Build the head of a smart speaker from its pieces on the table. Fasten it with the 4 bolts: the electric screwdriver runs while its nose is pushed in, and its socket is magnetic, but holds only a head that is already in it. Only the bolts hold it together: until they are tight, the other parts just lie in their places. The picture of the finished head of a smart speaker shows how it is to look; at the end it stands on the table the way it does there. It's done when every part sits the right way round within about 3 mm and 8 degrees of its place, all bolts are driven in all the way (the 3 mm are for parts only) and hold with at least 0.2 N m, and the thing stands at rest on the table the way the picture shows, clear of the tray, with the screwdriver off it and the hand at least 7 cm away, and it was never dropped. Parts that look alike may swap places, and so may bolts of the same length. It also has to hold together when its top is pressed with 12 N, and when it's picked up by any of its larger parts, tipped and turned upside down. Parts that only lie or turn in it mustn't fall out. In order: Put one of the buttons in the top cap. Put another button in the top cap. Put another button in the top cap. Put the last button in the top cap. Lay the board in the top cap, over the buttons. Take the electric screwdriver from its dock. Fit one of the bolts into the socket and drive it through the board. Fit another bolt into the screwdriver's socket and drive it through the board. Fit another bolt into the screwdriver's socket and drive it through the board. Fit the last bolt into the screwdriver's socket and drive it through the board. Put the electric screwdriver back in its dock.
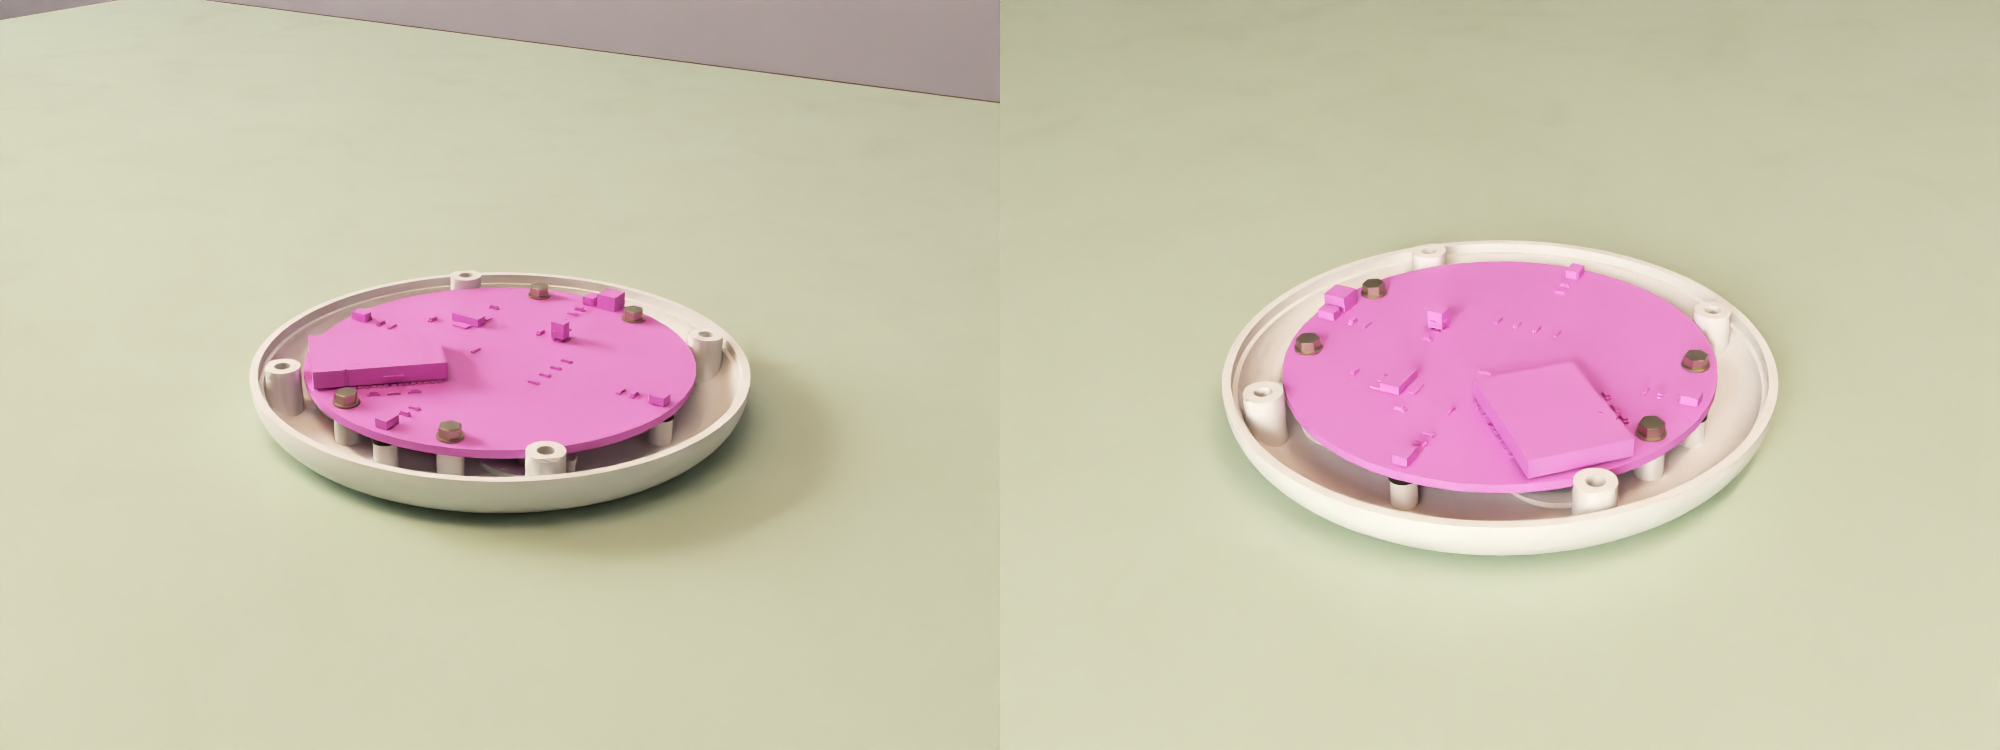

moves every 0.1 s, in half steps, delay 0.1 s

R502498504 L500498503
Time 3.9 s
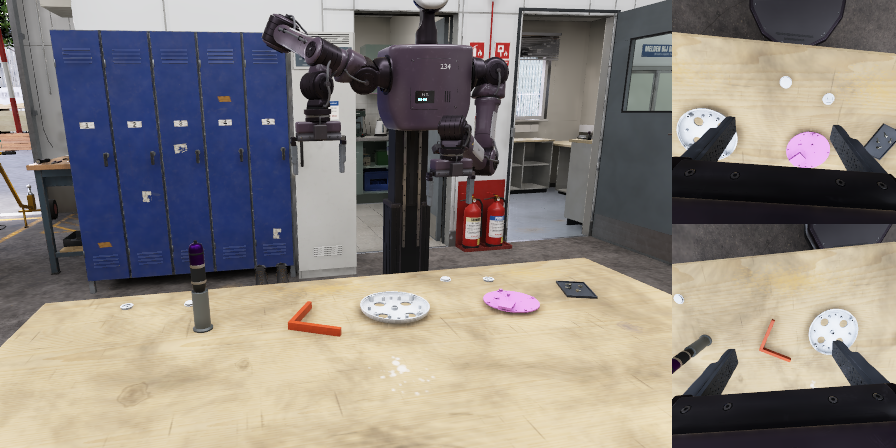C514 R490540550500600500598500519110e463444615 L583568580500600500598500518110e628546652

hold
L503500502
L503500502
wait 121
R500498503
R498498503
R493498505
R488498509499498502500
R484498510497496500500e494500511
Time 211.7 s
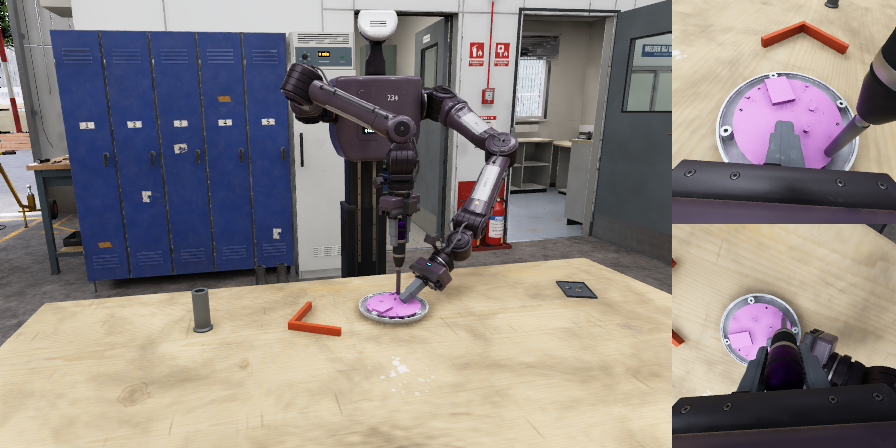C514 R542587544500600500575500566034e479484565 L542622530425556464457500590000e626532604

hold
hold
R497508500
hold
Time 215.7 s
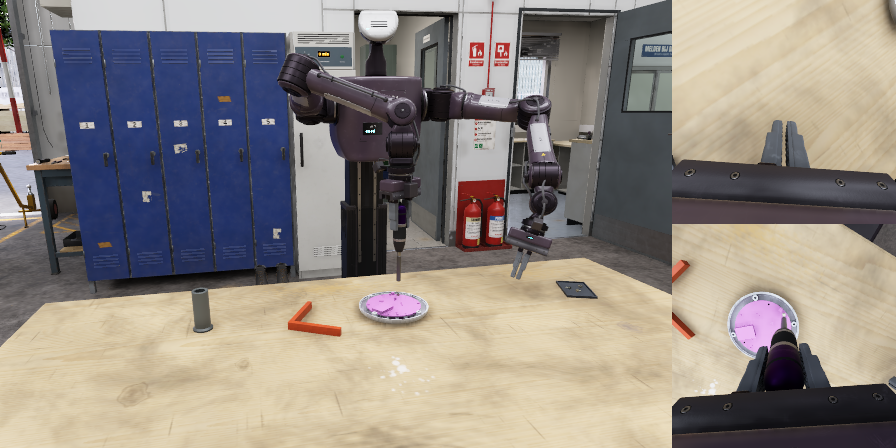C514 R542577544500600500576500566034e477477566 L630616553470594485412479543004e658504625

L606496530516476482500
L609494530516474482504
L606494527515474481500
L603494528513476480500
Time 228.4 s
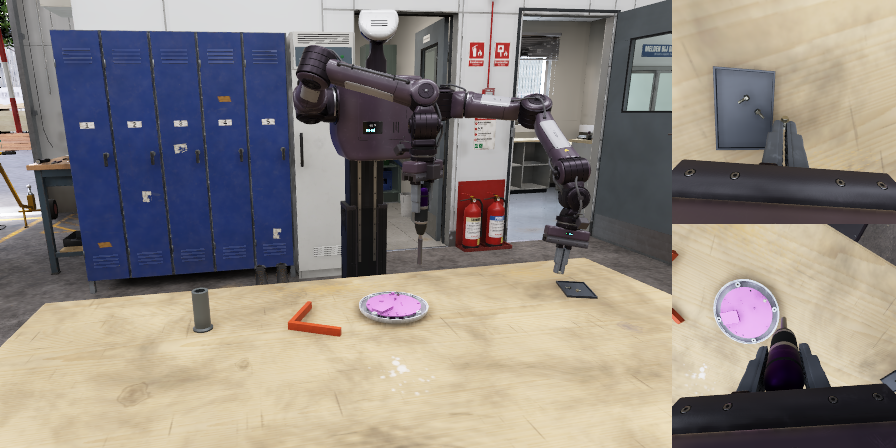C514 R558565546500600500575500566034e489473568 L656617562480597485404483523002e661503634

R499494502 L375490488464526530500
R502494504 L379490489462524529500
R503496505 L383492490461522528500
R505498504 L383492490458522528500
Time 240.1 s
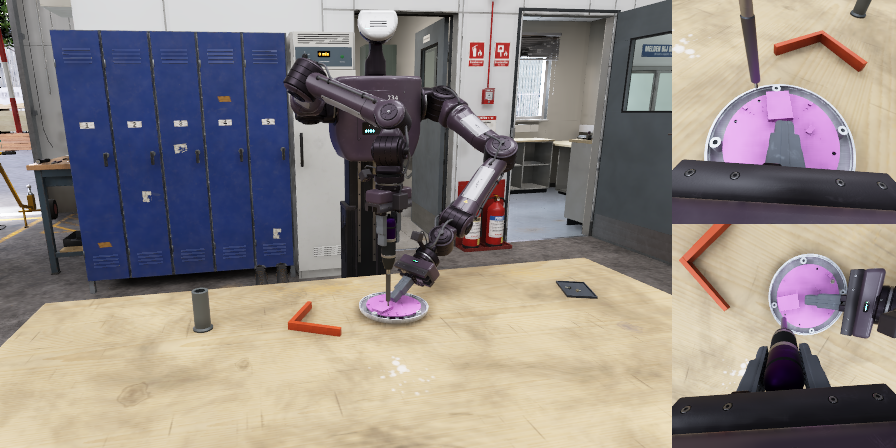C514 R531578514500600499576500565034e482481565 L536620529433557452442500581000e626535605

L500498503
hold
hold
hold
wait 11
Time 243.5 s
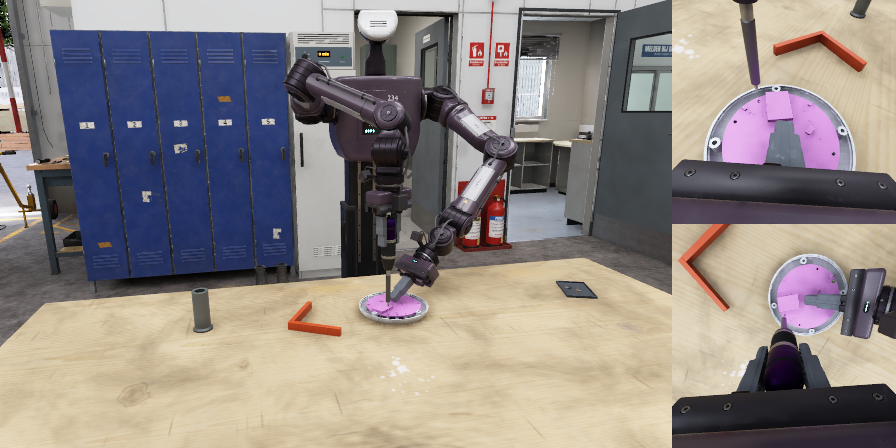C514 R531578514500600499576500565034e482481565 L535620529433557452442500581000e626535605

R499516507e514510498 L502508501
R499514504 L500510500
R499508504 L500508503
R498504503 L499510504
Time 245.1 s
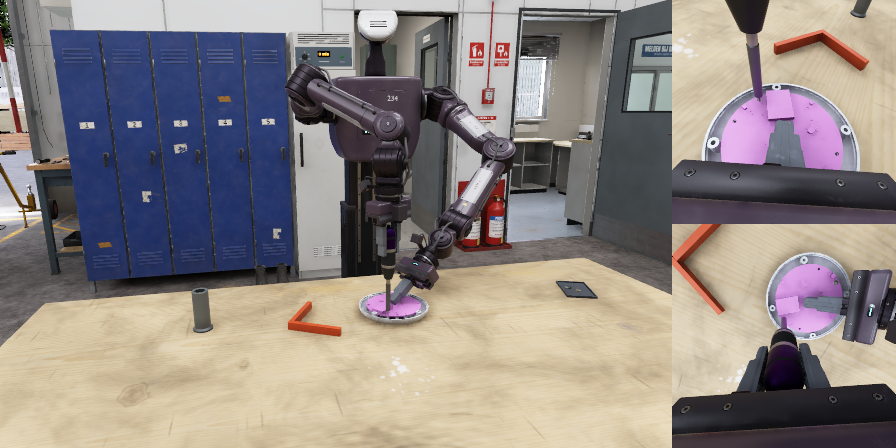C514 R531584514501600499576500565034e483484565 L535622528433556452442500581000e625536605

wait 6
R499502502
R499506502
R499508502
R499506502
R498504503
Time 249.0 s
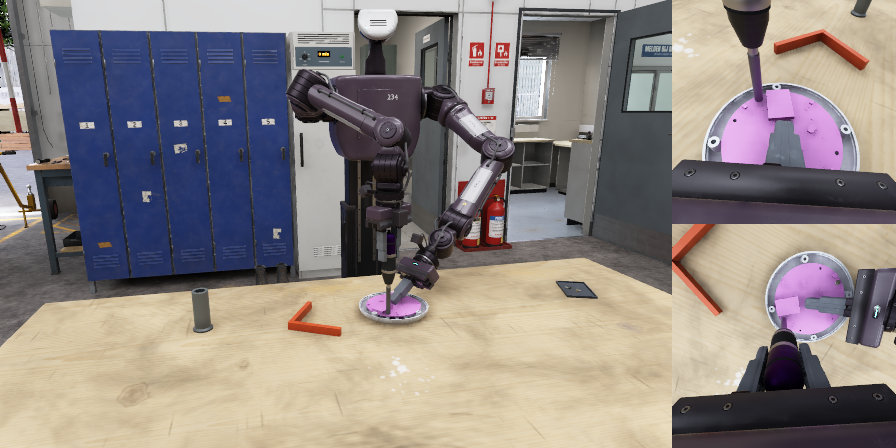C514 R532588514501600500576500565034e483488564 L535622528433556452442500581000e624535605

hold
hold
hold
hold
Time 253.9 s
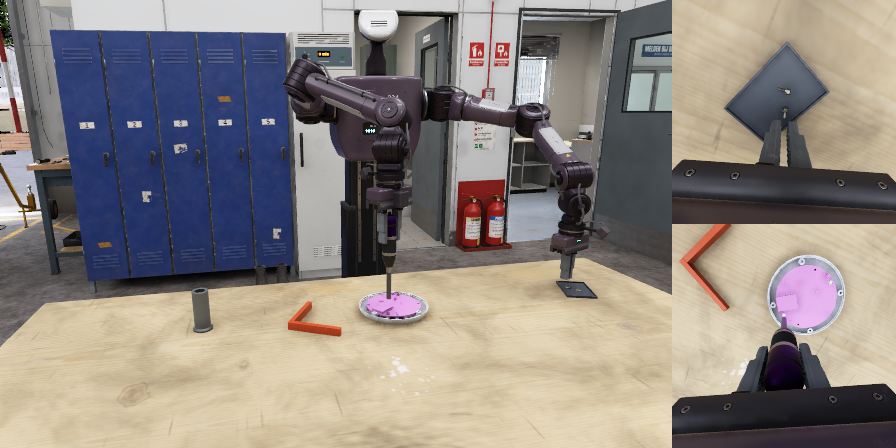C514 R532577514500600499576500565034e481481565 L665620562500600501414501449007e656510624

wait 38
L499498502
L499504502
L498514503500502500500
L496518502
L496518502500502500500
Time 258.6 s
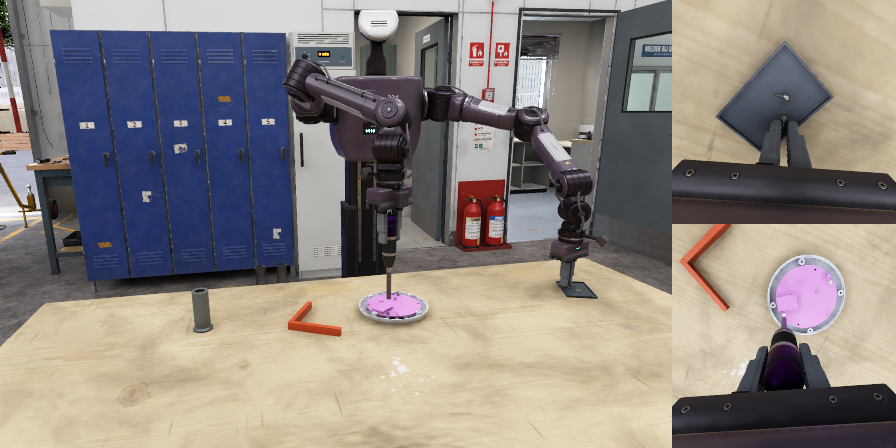C514 R532577514500600499576500565034e481481565 L665626561500600501413501450007e654513622

L505498491
L505496491
L502498494
L501500498
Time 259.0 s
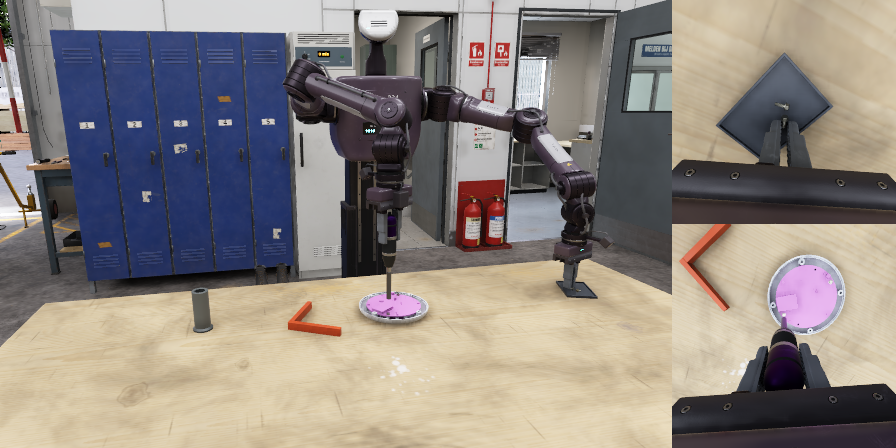C514 R532577514500600499576500565034e481481565 L666626559500600501413500450007e652514619

L499504502
L496504505
L495502506
hold
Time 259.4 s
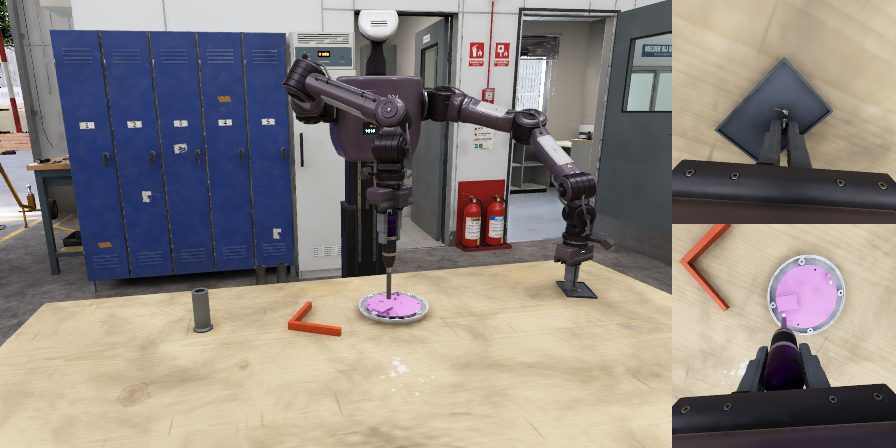C514 R532577514500600499576500565034e481481565 L667627559500600501413500450007e651515619

hold
L498496503500502500493
hold
L499498502
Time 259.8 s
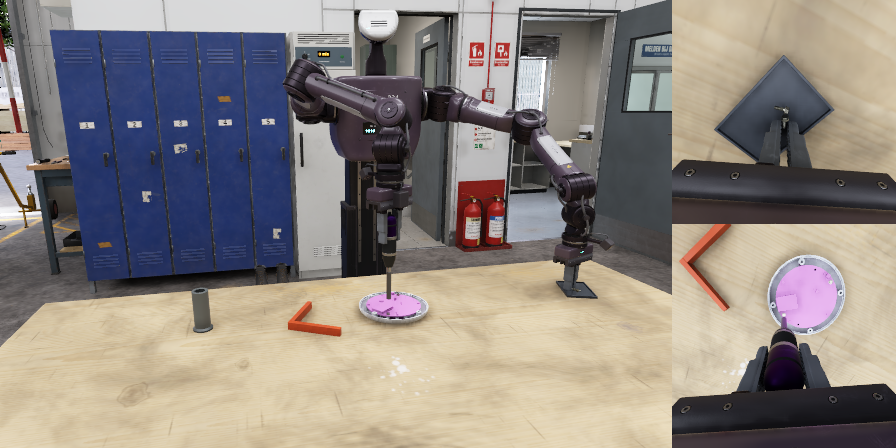C514 R532577514500600499576500565034e481481565 L667627559500600501413500451007e651515619

hold
hold
hold
hold
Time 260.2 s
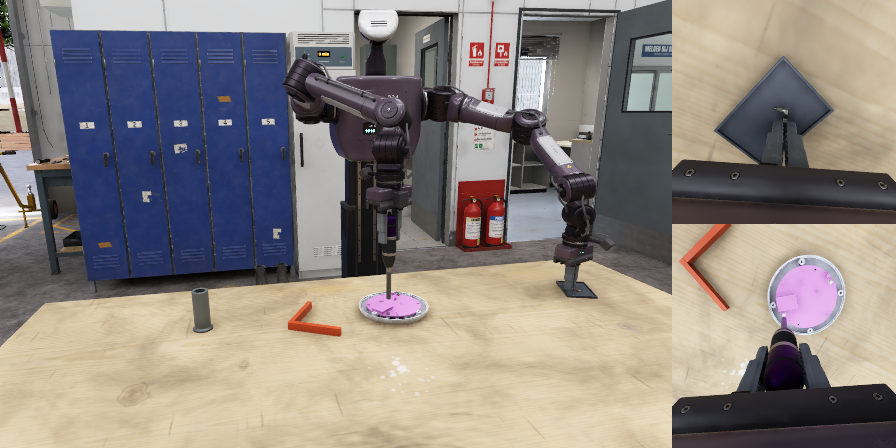C514 R532577514500600499576500565034e481481565 L667628559500600501413500451002e651515619

hold
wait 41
R498490503 L498490503
R498478503 L496478502
R507462513 L484460500495504503500
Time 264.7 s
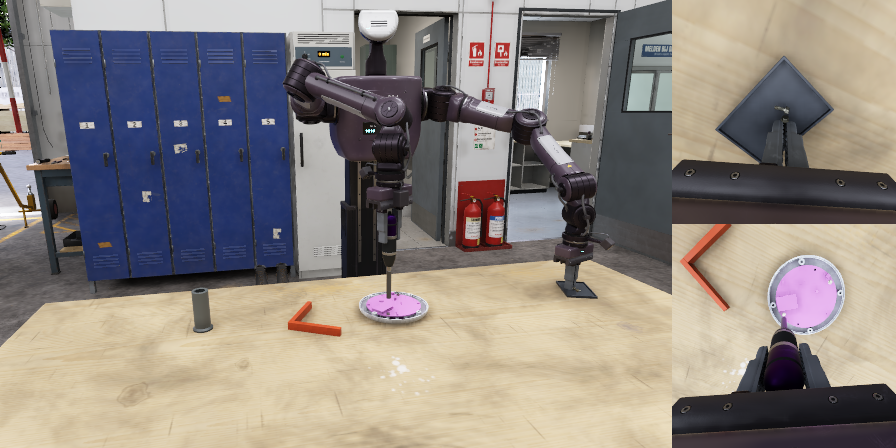C514 R532575514500600499576500565034e481480565 L667626559500600501413500451002e652514619

R522450530 L466444501490512510500
R543452552 L440448499482526519500
R560470573 L406470497475540529500
R568486582e532494502 L385486494467548532500
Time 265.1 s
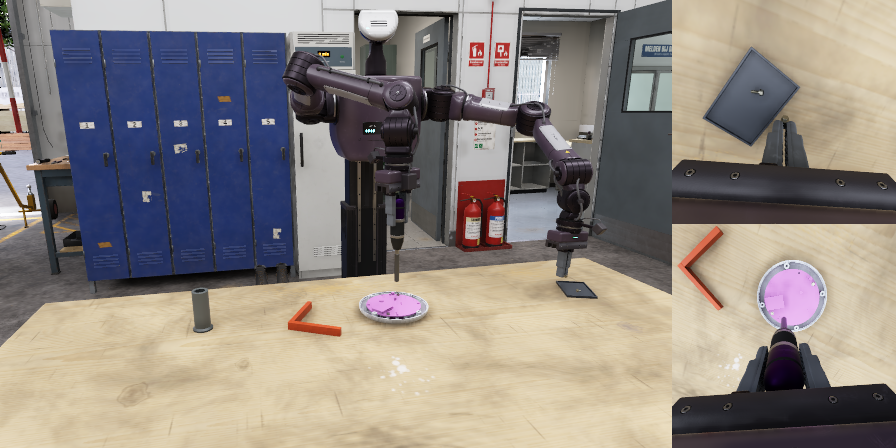C514 R539567522500600499576500565034e481476566 L657617558489599492407487464002e658509627

R567494580 L378492493460548532500
R563494578e541490507 L377492492454548530500
R560494573e547482511 L378492493451546527500
R545494553 L378488493446544526500
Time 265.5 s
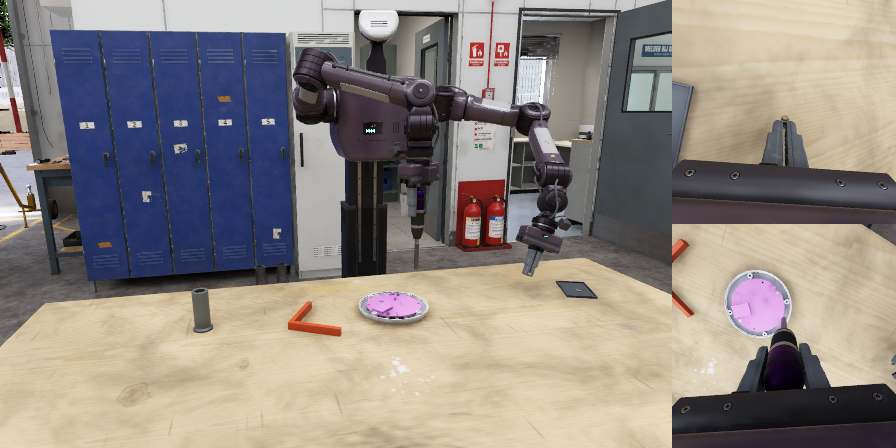C514 R556566541500600499576500565034e489473568 L628615556458585470409460513002e662511640

R521494529 L378486493443540524500
R504496511 L378488493441536520500e493530499
R501498506 L377490492438534517500
R501498506 L378488496434530516500
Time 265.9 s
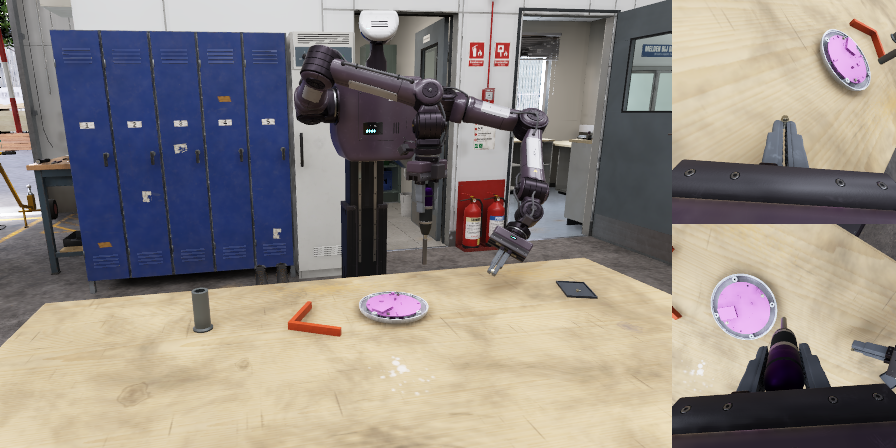C514 R559565545500600499576500565034e491473568 L605613554437563455423460551002e662515642

R502496507 L382486501432526515500
R503494510 L385486501435520512500
R501496508 L388490493439514510500
R499496504 L397496482453510509500
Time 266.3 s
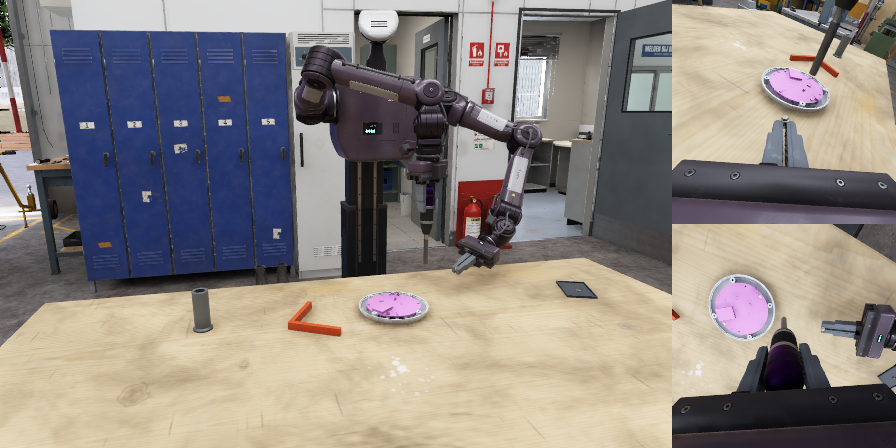C514 R560565546500600499576500565034e492473568 L579610554423531444438485577002e657527639

R499496504 L409500474469506507500
L431504471483502502500
L455506480
R499496504 L474502487
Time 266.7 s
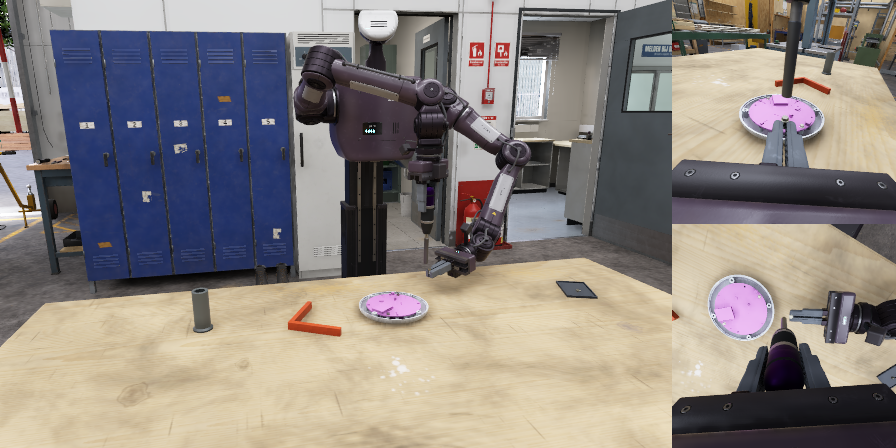C514 R561565546500600499576500565034e492473568 L561611547420516442442500581002e645541631

hold
hold
hold
hold
hold
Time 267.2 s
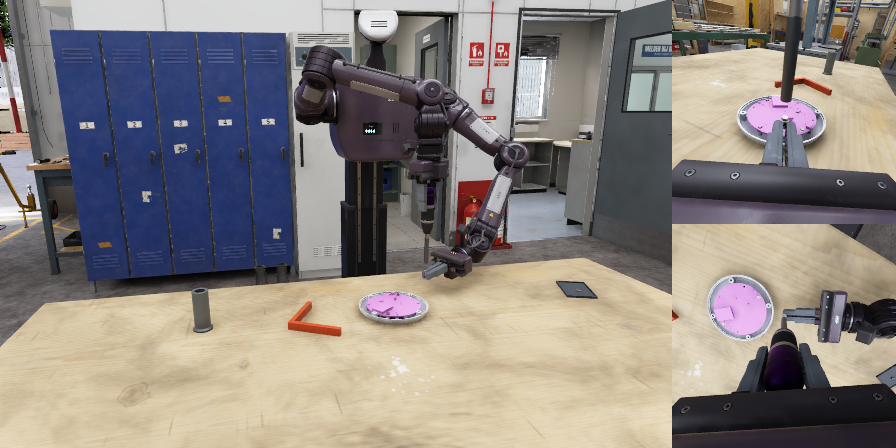C514 R561565547500600499576500565034e492473568 L560611547420516442442500581002e644541630

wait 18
R498500503
R496508505
R498510506
R498508503
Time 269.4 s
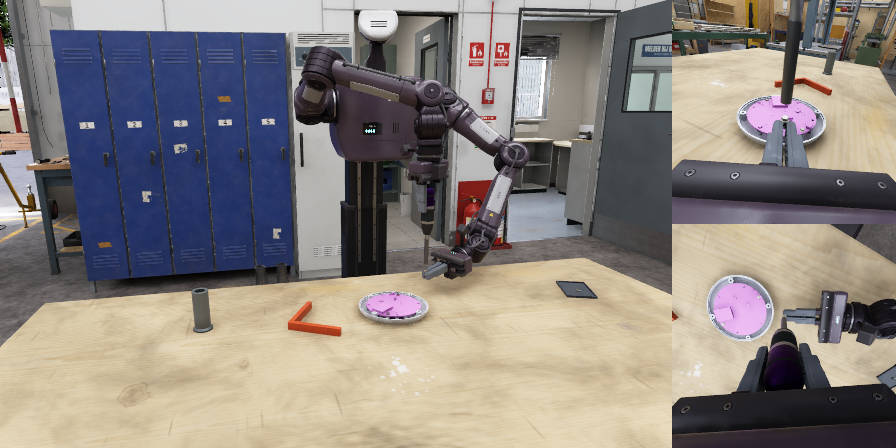C514 R561567547500600500576500565034e492474568 L560611547420516442442500581002e644541630

R498504503
R496502502
R496502502
R498502503
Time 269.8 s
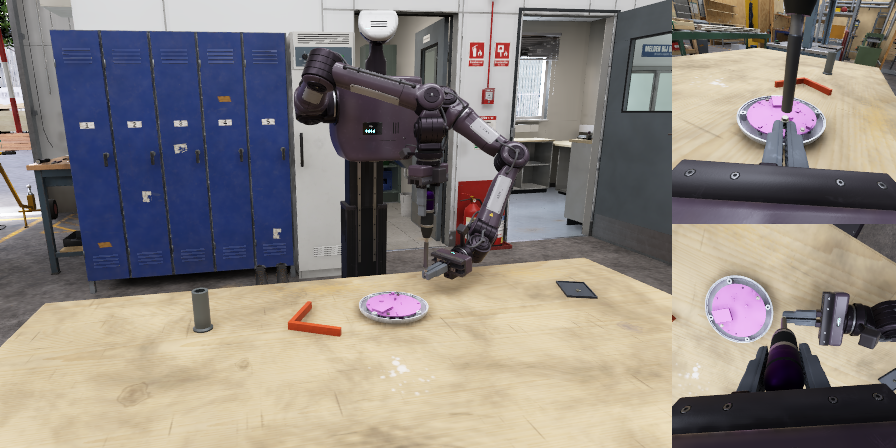C514 R561568547500600499576500565034e492475568 L560611547420516442442500581002e644541630

R498500503
hold
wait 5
R499498502
hold
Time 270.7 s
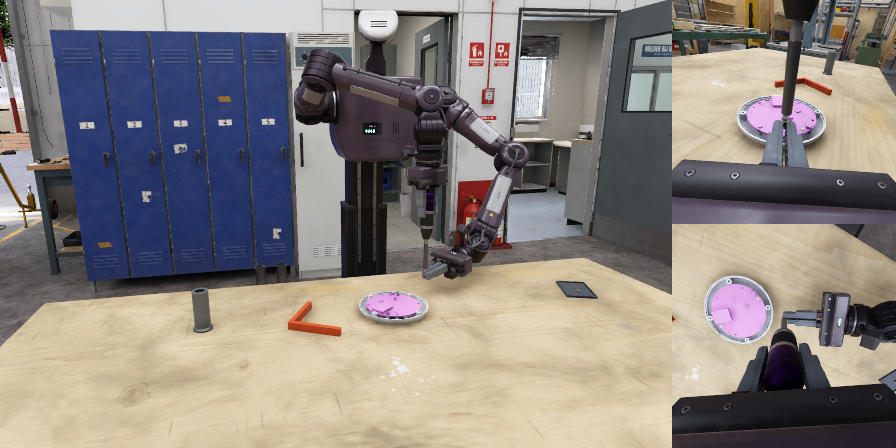C514 R561569547500600499576500565034e492475568 L560611547420516442442500581002e644541630

hold
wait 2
R496500502
R498504503
R498506503
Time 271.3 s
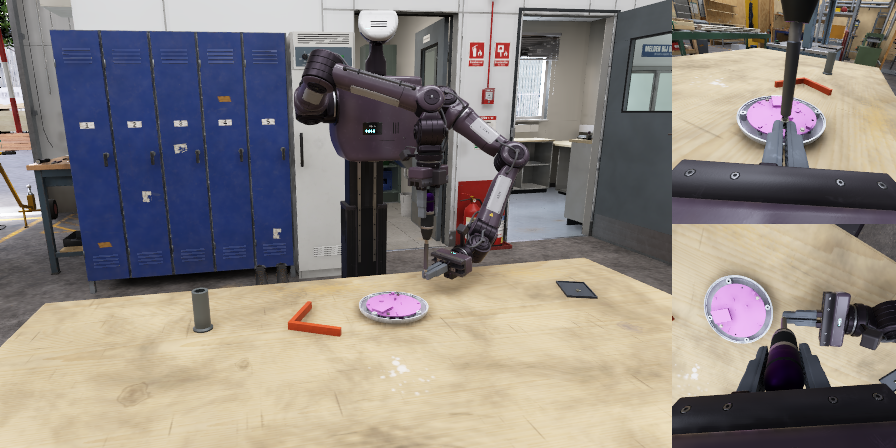C514 R561569547500600499576500565034e493475568 L560611547420516442442500581002e644541630

R498506503
hold
R496500502
R496496502
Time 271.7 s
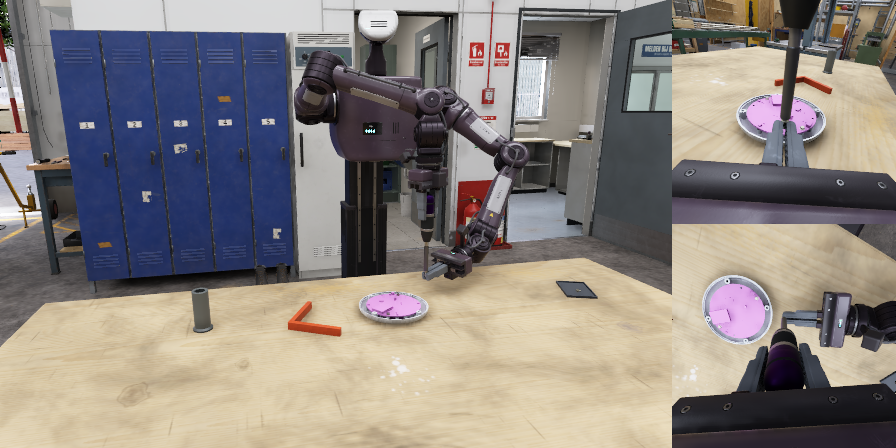C514 R561571547500600499576500565034e493476567 L560611547420517443442500581002e644541630

R496492502
hold
L499498502499500502500
R498496503
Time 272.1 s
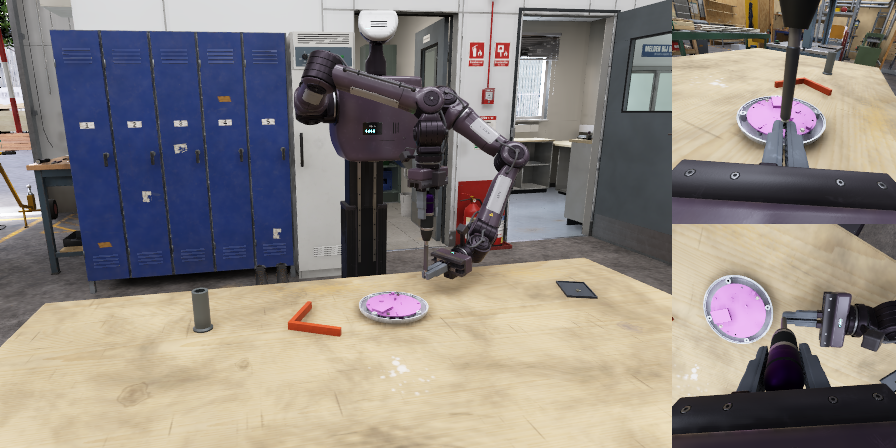C514 R561570547500600499576500565034e492476567 L560611547420516442442500581002e644541630

hold
hold
hold
R499496502502500501500
hold
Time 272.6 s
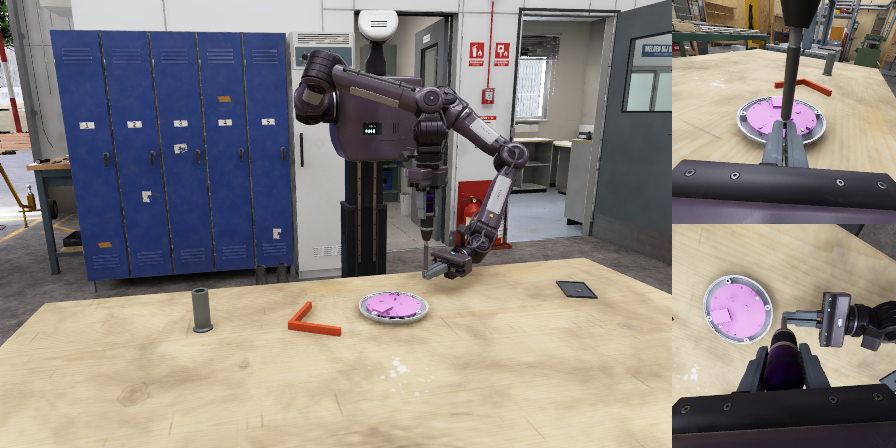C514 R561570547500600499576500565034e492476567 L560611547420515442442500581002e644541630

R498498503
hold
R496496502
hold
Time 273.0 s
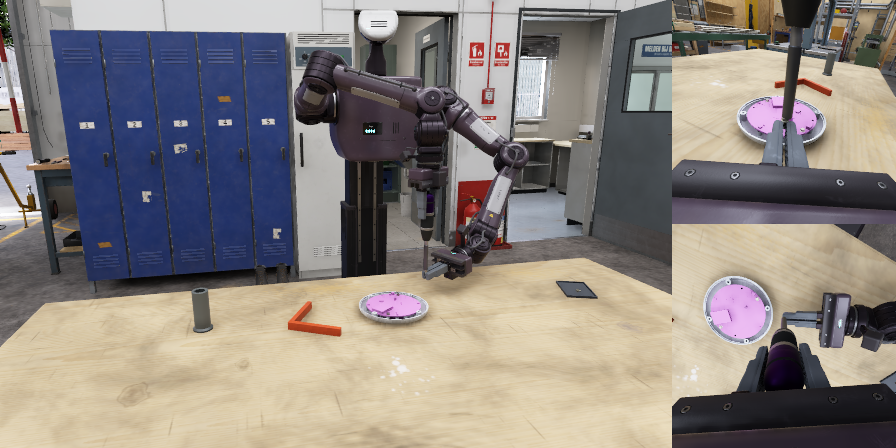C514 R561570547500600500576500565034e493476567 L560611547420516442442500581002e644541630

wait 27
L498500503500500500514
L498500503500500500509
hold
hold
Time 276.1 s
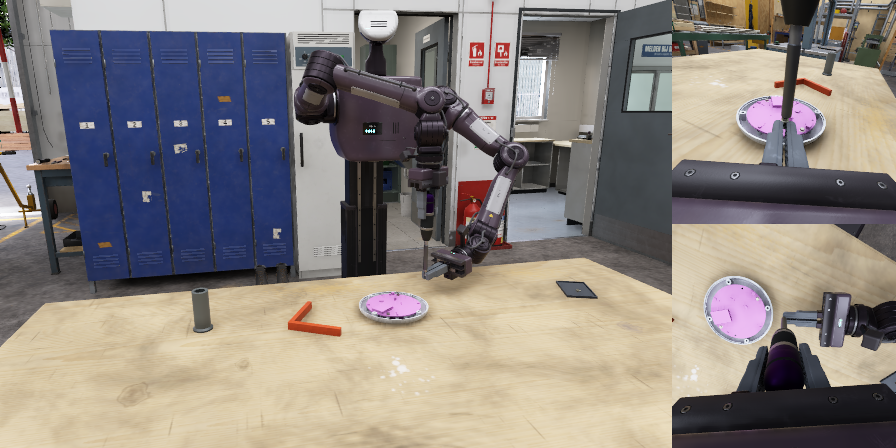C514 R561570547500600500576500565034e493476567 L560611547420515442442500581002e644541630

L497498500
hold
hold
R498488503e503492502
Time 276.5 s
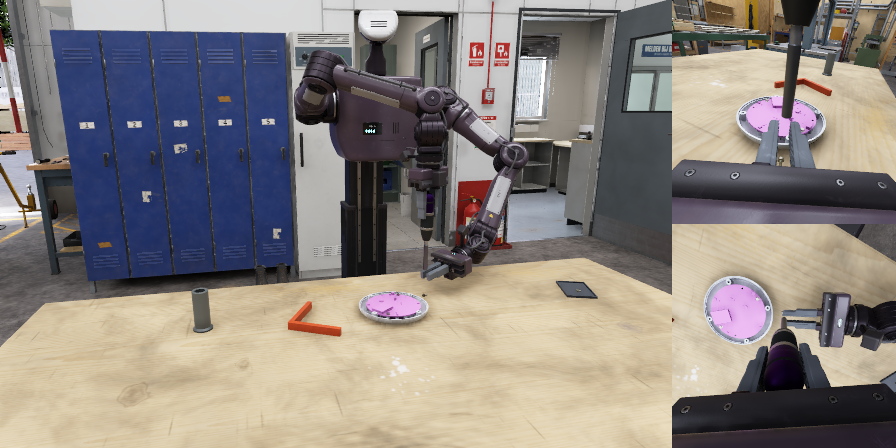C514 R561570547500600500576500565034e493476567 L560611547420515442442500581011e644541630

R496476502
R479472501 L492500497502500494500
R454478497 L483502489506500489497
R425490492e436490498 L463504476512500484505
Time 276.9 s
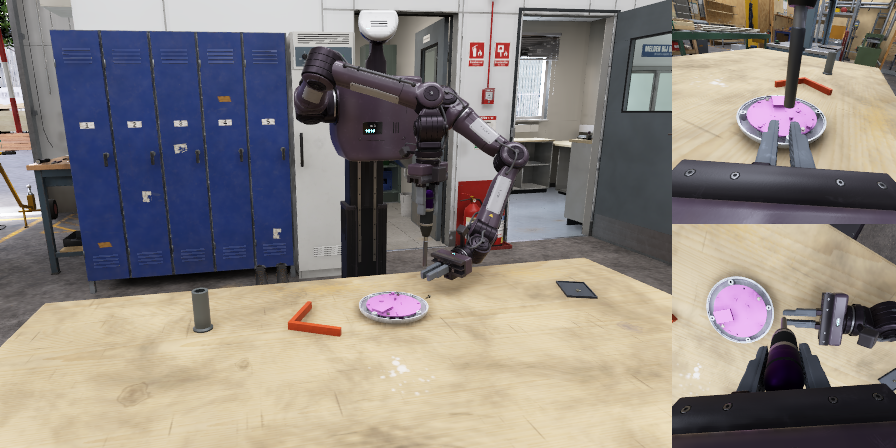C514 R559567547500600500576500565034e491473568 L560611546420517443442500581011e644541629

R401502491 L444512464520500475490
R397510492 L432514454524500466500e468472427
R405516494 L426516449525500461500
R436532498e455512503 L433518452522500466500
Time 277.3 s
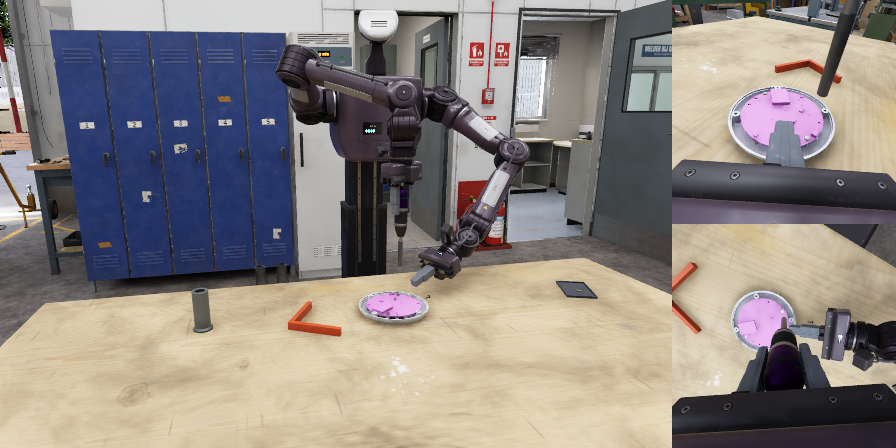C514 R540567545500600500576500565034e474472568 L549614538425538446442499581000e640537619

R464546500 L446520462516500477500
R488544503 L463518476509500489500
R498532503 L478512486
R502516504 L491508495
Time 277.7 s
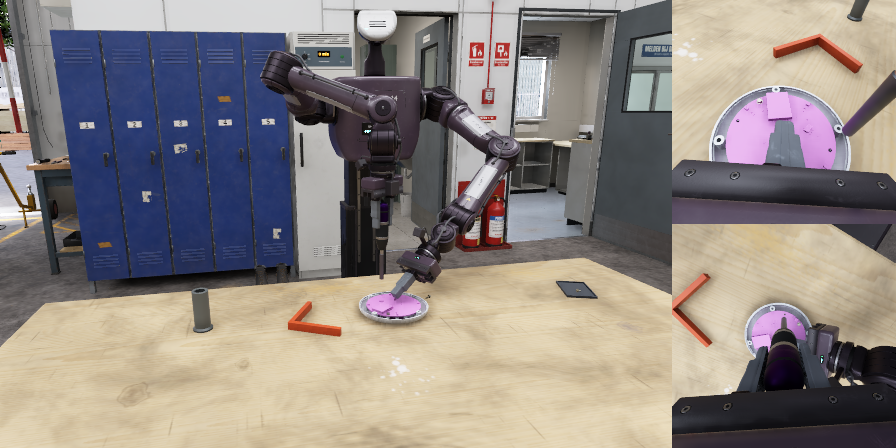C514 R531576544500600500576500565034e467476568 L536618529433557452442500581000e628535607

hold
hold
hold
hold
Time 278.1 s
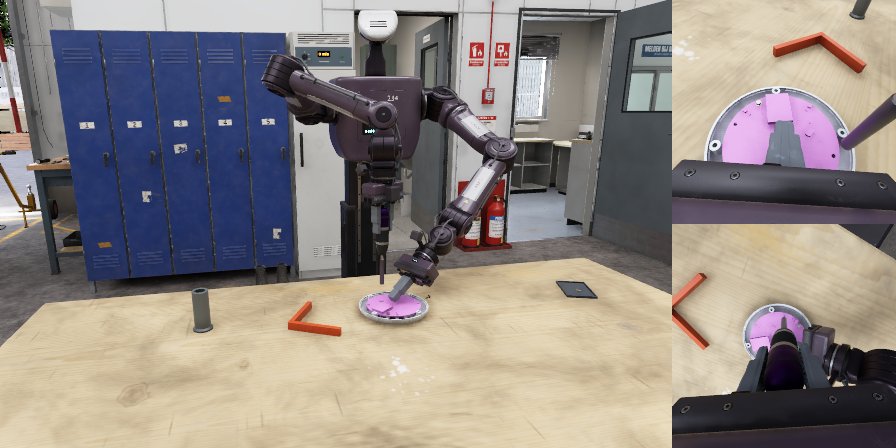C514 R531578544500600500576500565034e467477567 L535620528433557452442500581000e626536606

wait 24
R500500503 L500500503
R500508503 L500504503
R499512502 L500510503
R499514502 L502510501
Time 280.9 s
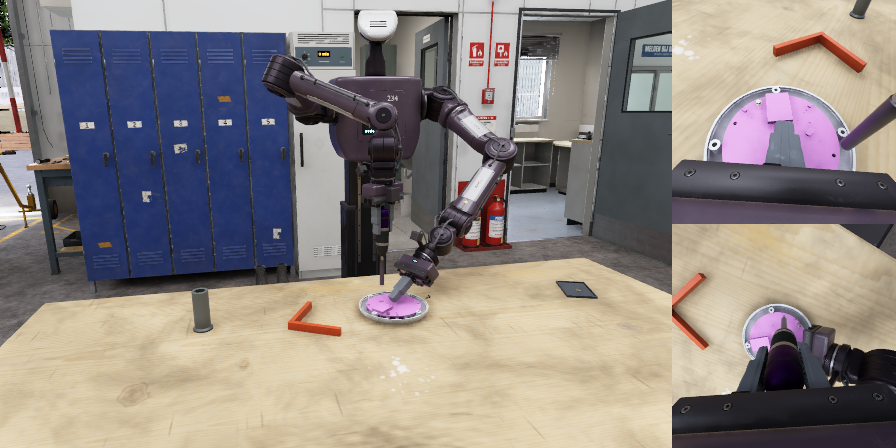C514 R531580544500600500576500565034e467478567 L535620529433557452442500581000e626536606

R500512503 L503508502
R500508503 L502506504
R500504503 L502510507
R500502503
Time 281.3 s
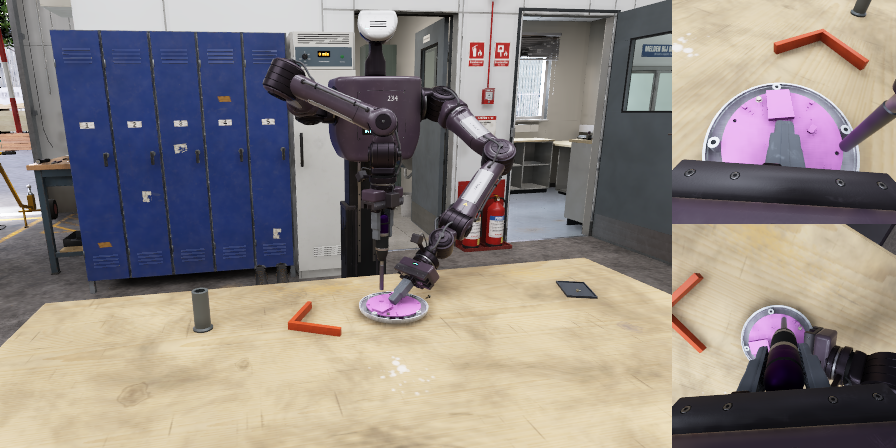C514 R531583544500600500576500565034e468480566 L535622528433557452442500581000e625537606

R500504500 L501510506502500497500
R500504500e507500498 L502510504
R499502502
hold
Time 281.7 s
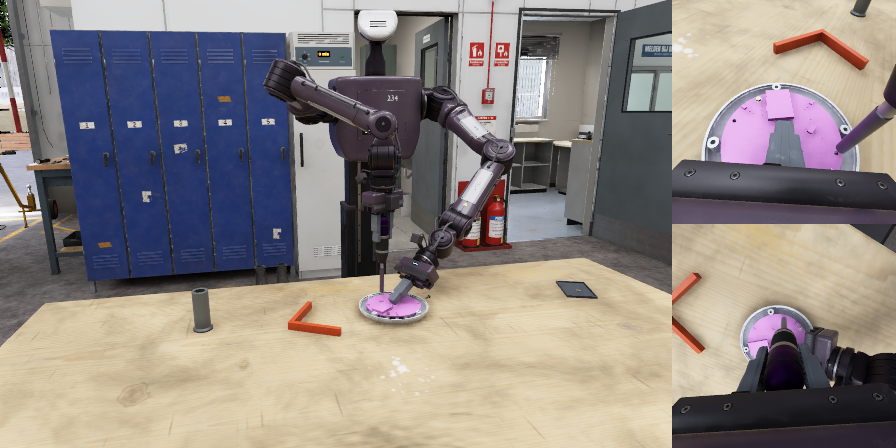C514 R531584544500600500576500565034e469480566 L535622528433557452442500581000e624537606

hold
hold
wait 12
R502496501
hold
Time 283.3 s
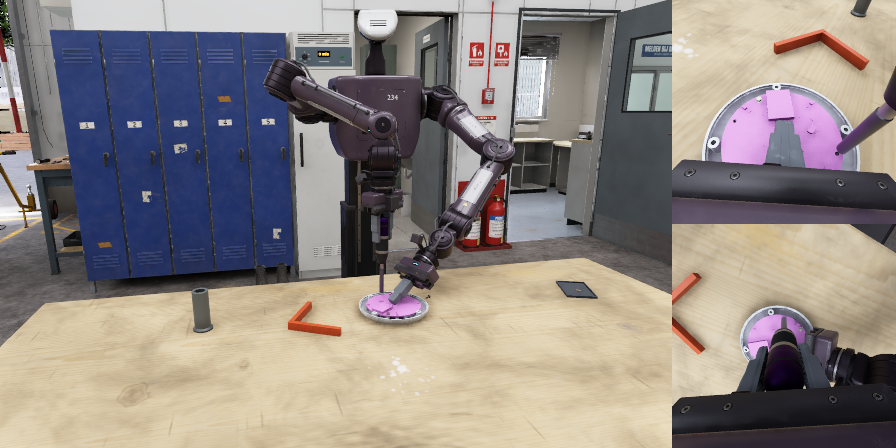C514 R531584544500600500576500565034e468480566 L535622528433557452442500581000e624537606

R503496502
hold
R502498501
hold
